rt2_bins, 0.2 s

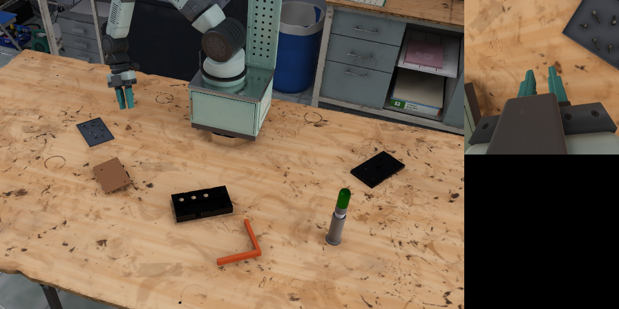R 108 -369 103, 39 29 -87, 6 -95 -29, 24. Camera 1398 423 1161, -72 -21 -66, -30 95 3

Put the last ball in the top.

0 97 112 132 120 117 99 191
